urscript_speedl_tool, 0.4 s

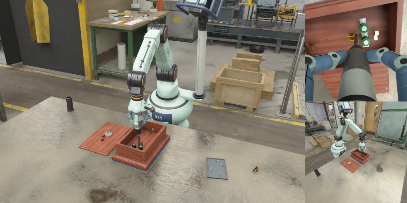R -61 734 1182, 2 100 0, -91 2 -42, 29, tips 0 -23 144, 21 13 144, -18 9 143. Base. Camera 907, 1 45 89, 100 -2 0

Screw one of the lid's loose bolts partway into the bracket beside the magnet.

speedl(in_tool([0.003, -0.002, 0.007, 0.00, 0.00, 0.00]), a=5)
rq_move(229)
set_thumb([0.000, 0.000, 0.000])
set_index([0.000, 0.000, 0.000])
set_middle([0.000, 0.000, 0.000])
set_base([0.000, 0.000, 0.000])
